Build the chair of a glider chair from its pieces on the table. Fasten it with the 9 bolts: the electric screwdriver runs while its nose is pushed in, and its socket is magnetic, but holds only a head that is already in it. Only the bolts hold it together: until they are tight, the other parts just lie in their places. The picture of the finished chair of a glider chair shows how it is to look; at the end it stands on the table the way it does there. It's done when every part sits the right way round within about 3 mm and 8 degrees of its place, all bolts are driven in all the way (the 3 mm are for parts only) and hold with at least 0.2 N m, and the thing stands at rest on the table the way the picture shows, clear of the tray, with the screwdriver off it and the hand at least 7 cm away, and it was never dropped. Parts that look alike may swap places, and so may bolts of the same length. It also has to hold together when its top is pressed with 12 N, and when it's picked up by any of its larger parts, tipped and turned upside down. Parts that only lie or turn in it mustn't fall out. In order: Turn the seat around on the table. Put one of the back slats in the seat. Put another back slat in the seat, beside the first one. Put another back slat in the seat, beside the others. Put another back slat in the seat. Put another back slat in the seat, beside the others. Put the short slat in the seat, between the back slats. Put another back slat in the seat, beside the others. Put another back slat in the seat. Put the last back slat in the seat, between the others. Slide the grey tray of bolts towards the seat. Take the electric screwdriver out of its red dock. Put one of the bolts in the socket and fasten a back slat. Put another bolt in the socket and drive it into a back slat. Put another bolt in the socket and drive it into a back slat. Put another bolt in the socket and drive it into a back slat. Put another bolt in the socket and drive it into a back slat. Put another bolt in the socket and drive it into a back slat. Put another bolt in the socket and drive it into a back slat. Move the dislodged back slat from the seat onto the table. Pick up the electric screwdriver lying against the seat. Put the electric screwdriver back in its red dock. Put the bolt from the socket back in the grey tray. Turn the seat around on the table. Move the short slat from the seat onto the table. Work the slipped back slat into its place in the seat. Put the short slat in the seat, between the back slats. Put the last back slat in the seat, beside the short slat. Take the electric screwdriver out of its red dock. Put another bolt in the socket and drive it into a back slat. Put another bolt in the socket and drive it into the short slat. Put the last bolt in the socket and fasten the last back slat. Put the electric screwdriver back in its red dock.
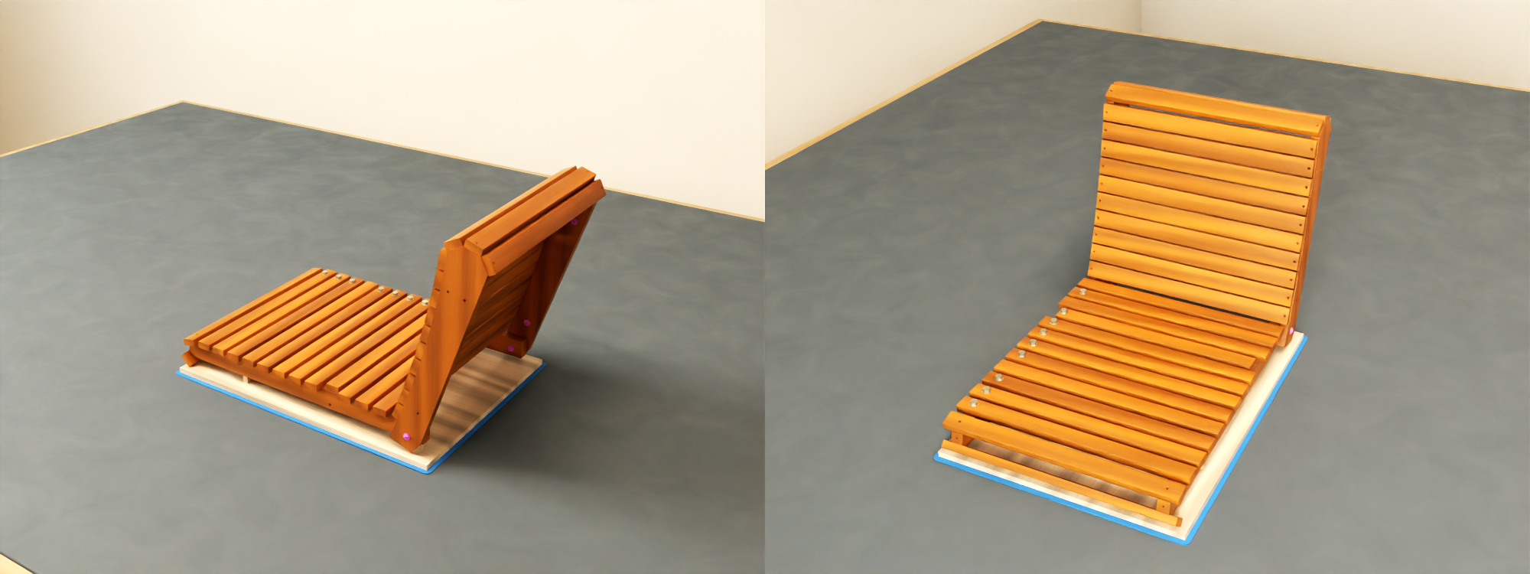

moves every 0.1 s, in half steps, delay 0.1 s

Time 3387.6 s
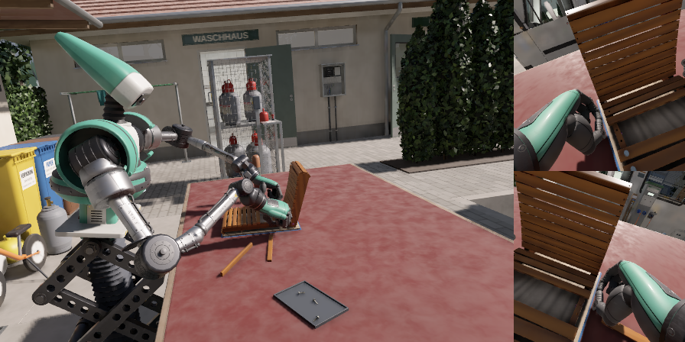C513 R512615528505592538600495501000t518540606i519551608m507543570r490540562l479540556e433594445 L509616583507592463400505494000t517459605i520451607m506455562r490457555l478458551e413544642

R500500500m500500497r500500497l500500498
Rm500500497r500500497l500500498
Rm500500497l500500498
Rm500500497r500501497l500501498
Rm500500497l500501498
Rm500501498l500501498
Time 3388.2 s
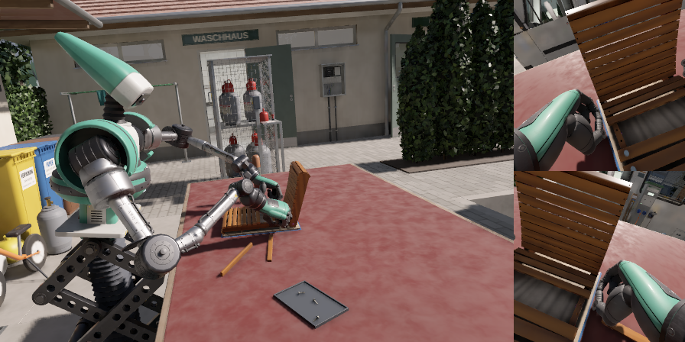C513 R512615528505592538600495501000t518540606i519551608m507543565r490541558l479541553e433594445 L509616583507592463400505494000t517459605i520451607m506455562r490457555l478458551e413544642

Rm500501498r500501499
Rm500501499l500501499
Rr499501499
Rr499501499
Rr499502499
hold
Rr500501500
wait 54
R501500503 L501498496
R500500507 L500498493
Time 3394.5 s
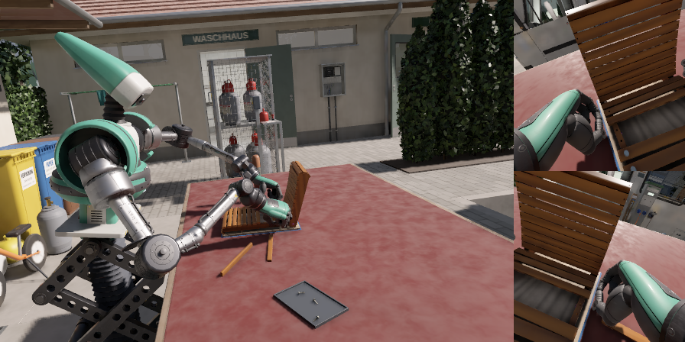C513 R512615528505592538600495501000t518540606i519551608m507545563r490543556l478542551e433594445 L509616583507592463400505494000t517459605i520451607m506455562r490457555l478458551e413544642

L500500493
R499498504 L501500496
L499500497
R498500503 L499498497
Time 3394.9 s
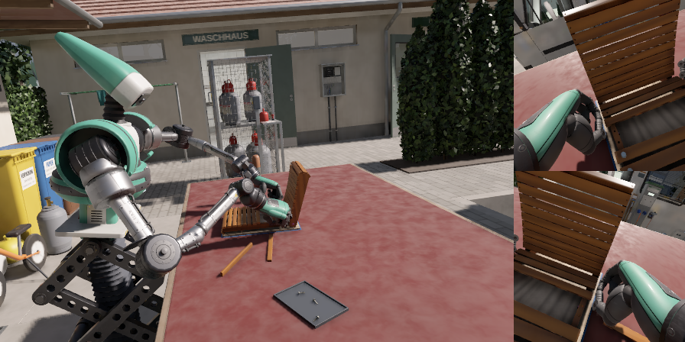C513 R512615530505592538600495501000t518540606i519551608m507545563r490543556l478542551e433594446 L509615582507592463400505494000t517459605i520451607m506455562r490457555l478458551e414544642

hold
R499500502
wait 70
R499498502
hold
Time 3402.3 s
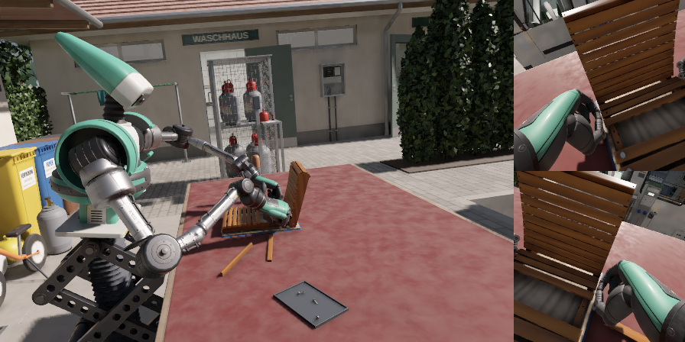C513 R512615530505592538600495501000t518540606i519551608m507545563r490543556l478542551e433595446 L509615581507592463400505494000t517459605i520451607m506455562r490457555l478458551e414544642

hold
R500500500
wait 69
R501500503
R501498503
R501498503
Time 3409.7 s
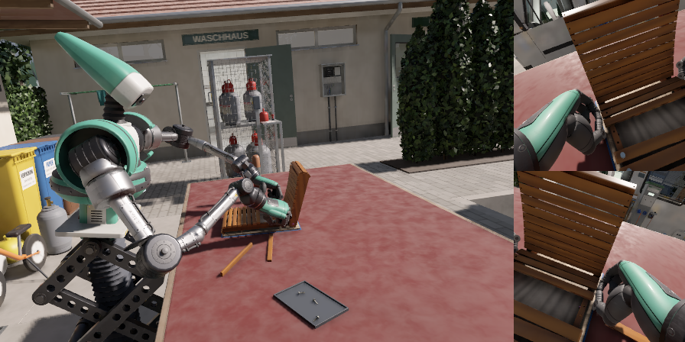C513 R512615530505592538600495501000t518540606i519551608m507545563r490543556l478542551e433595447 L509615581507592463400505494000t517459605i520451607m506455562r490457555l478458551e414544642

R499498502
hold
hold
hold
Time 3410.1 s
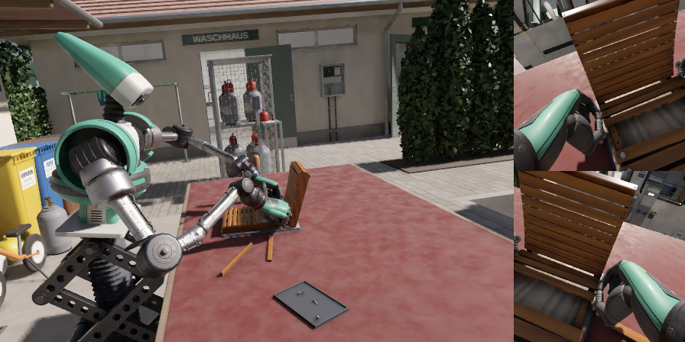C513 R512615530505592538600495501000t518540606i519551608m507545563r490543556l478542551e434595447 L509615581507592463400505494000t517459605i520451607m506455562r490457555l478458551e414544642

hold
hold
hold
hold
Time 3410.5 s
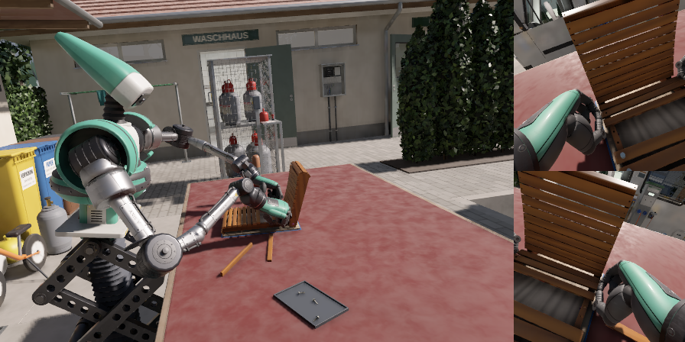C513 R512615530505592538600495501000t518540606i519551608m507545563r490543556l478542551e434595447 L509615581507592463400505494000t517459605i520451607m506455562r490457555l478458551e414544642

hold
hold
hold
hold
